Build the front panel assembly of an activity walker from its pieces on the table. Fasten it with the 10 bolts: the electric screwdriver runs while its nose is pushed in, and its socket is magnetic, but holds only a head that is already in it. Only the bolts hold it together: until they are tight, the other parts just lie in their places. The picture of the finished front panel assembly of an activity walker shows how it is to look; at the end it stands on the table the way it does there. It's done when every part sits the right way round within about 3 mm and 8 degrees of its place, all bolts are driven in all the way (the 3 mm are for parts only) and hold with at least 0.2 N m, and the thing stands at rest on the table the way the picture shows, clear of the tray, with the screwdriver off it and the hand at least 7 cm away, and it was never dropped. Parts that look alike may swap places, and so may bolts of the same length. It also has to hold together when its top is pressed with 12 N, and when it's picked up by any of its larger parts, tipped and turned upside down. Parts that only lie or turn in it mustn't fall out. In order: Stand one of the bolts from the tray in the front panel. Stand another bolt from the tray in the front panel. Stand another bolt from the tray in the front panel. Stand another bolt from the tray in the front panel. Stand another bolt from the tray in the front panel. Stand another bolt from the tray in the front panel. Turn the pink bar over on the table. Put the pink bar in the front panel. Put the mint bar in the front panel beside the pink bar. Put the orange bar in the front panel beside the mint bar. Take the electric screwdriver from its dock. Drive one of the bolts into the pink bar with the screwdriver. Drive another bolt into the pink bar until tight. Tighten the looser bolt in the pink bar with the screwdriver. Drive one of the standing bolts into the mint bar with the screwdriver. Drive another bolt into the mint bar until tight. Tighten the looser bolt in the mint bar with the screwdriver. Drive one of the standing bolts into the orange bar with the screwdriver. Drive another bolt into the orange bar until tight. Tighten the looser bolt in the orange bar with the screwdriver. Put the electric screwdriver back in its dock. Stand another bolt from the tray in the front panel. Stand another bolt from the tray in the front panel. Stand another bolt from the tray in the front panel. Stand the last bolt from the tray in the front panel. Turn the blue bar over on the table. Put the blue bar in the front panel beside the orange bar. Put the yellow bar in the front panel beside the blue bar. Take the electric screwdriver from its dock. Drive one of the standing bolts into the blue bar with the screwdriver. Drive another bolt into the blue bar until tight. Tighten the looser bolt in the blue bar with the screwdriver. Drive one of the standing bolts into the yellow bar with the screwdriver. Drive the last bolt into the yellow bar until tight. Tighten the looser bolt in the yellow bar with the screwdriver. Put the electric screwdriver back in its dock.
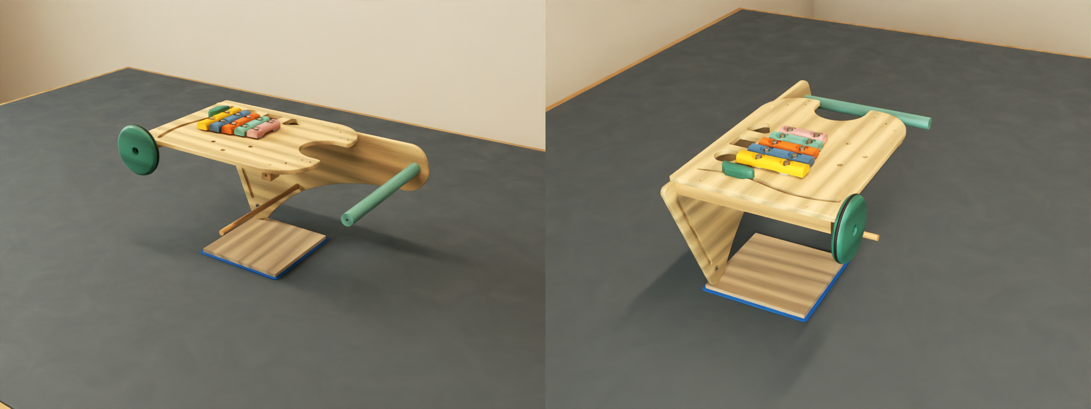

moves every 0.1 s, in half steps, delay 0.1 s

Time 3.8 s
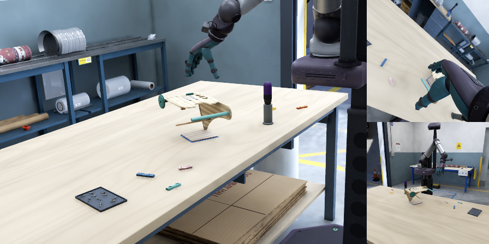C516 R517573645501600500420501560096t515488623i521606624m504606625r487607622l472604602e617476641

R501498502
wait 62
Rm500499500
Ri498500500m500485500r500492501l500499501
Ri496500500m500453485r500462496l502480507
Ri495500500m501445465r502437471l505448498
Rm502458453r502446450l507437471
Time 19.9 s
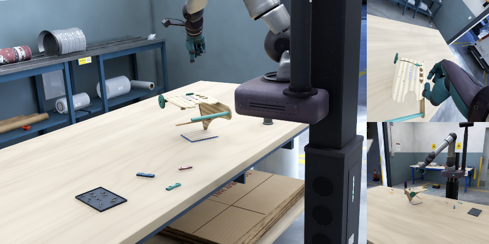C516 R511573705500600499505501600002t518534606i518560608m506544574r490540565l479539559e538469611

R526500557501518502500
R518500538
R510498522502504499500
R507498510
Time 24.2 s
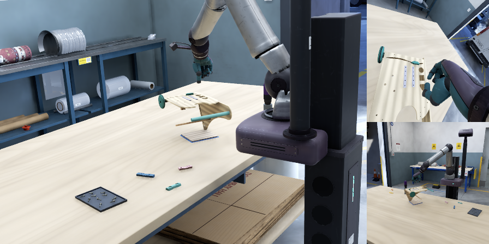C516 R516596718500600499506501600002t518534606i518560608m506544574r490540565l479539559e543497619

R498426508501442502500
R495430515501440502500
R492442524500440500500
R484468537500440500500
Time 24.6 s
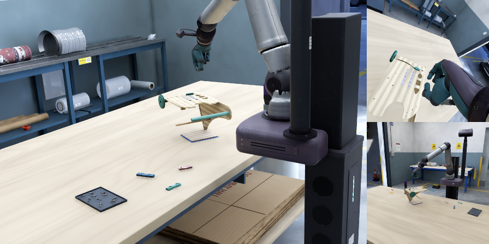C516 R516583719500600499473501596002t518534606i518560608m506544574r490540565l479539559e558492621

R480500542501440502500
R482534538501440502500
R489554527499442503500
R494564513498442501500
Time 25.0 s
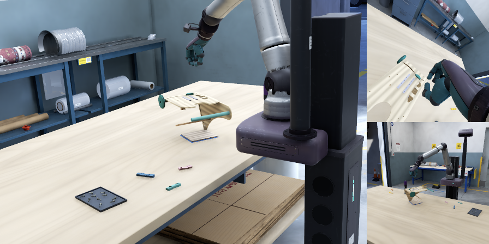C516 R512583726501600499437501578002t518534606i518560608m506544574r490540565l479539559e566496635

R497568507501442502500
R498570504501440502500
R498568504501446502500
R497562502500456500500
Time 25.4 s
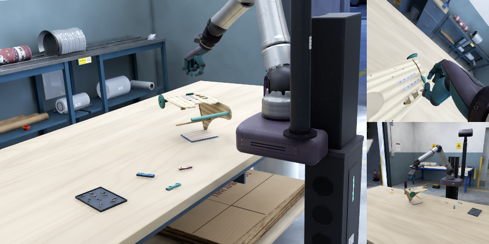C516 R511593728501600499417501555002t518534606i518560608m506544574r490540565l479539559e572501646

R498548501500470500500
R497530499
hold
R501504497500498500500
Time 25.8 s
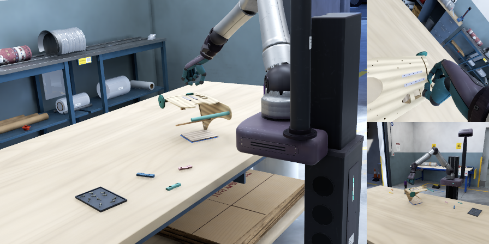C516 R511602728501600499407501536002t518534606i518560608m506544574r490540565l479539559e575507655

hold
hold
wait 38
R499498496
R490490478501500502500
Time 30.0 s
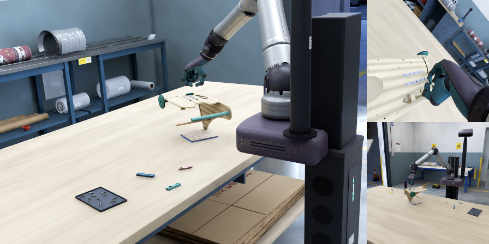C516 R511603728501600499407501535002t518534606i518560608m506544574r490540565l479539559e575507655

R479480454
R465478422
R453482399
R446490382
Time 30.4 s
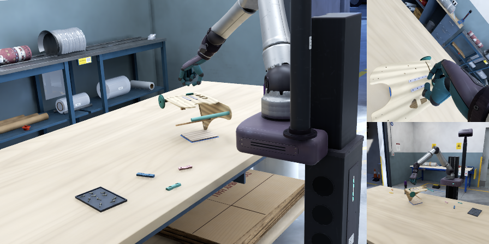C516 R507600720500600499407500536002t518534606i518560608m506544574r490540565l479539559e575504651

R445492376
R445494376
R444492379
R441492378
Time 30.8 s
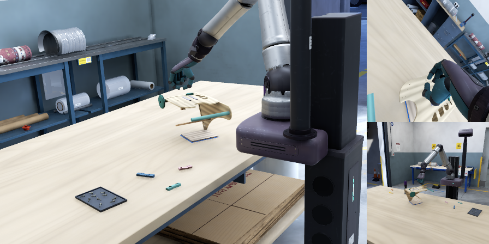C516 R495599697500600499407500536002t518534606i518560608m506544574r490540565l479539559e571496637

R440492377
R440492377
R442492375
R443494377
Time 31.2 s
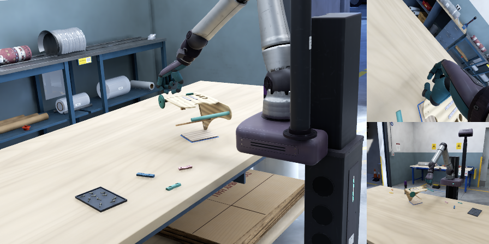C516 R485598676500600500407501536002t518534606i518560608m506544574r490540565l479539559e567492626

R444494379
R444494379
R444492379
R446490378
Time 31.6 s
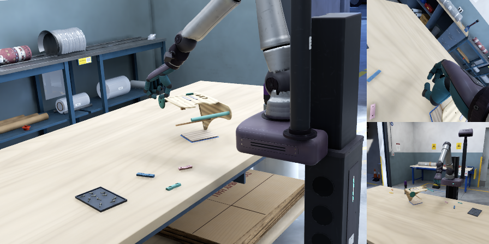C516 R475597655501600500407501536002t518534606i518560608m506544574r490540565l479539559e562490615

R444490379
R443492377
R442492375
R442492375
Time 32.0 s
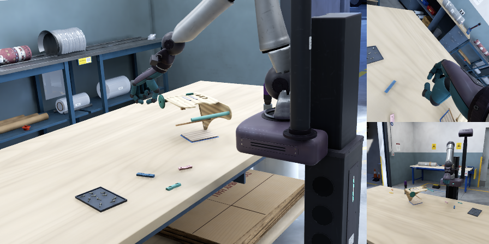C516 R465596634501600500407501536002t518534606i518560608m506544574r490540565l479539559e558490605

R441492374
R440494377
R443494382
R448494393
